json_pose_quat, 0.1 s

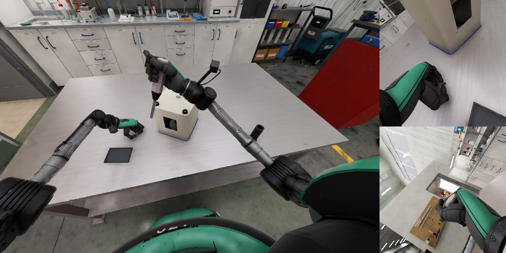R 495 34 415, -21 88 42, 98 17 13, 0, tips 36 65 102, 20 36 70, 5 35 70, -9 30 68, -21 28 67. L 573 164 -5, -15 -11 -98, -60 80 -1, 3, tips 18 -34 106, 18 -60 108, 7 -43 74, -10 -40 66, -21 -39 59. Base. Camera 113 -18 574, 62 -15 -77, -22 -98 2
{"right": {"position": [0.495, 0.034, 0.415], "rotation": [0.624, -0.302, -0.445, -0.567], "gripper": 0.000, "thumb": [0.036, 0.065, 0.102], "index": [0.020, 0.036, 0.070], "middle": [0.005, 0.035, 0.070], "ring": [-0.009, 0.030, 0.068], "little": [-0.021, 0.028, 0.067]}, "left": {"position": [0.573, 0.164, -0.005], "rotation": [0.088, 0.312, -0.945, 0.032], "gripper": 0.003, "thumb": [0.018, -0.034, 0.106], "index": [0.018, -0.060, 0.108], "middle": [0.007, -0.043, 0.074], "ring": [-0.010, -0.040, 0.066], "little": [-0.021, -0.039, 0.059]}, "base": [0.000, 0.000, 0.000]}

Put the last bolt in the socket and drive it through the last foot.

{"right": {"position": [0.496, 0.035, 0.416], "rotation": [0.623, -0.304, -0.446, -0.566], "thumb": [0.034, 0.072, 0.098], "index": [0.020, 0.042, 0.053], "middle": [0.005, 0.043, 0.056], "ring": [-0.010, 0.040, 0.050], "little": [-0.023, 0.040, 0.047]}, "left": {"position": [0.573, 0.164, -0.009], "rotation": [0.089, 0.312, -0.945, 0.031], "gripper": 0.000, "thumb": [0.019, -0.040, 0.103], "index": [0.019, -0.054, 0.105], "middle": [0.007, -0.043, 0.071], "ring": [-0.010, -0.040, 0.063], "little": [-0.020, -0.039, 0.056]}}
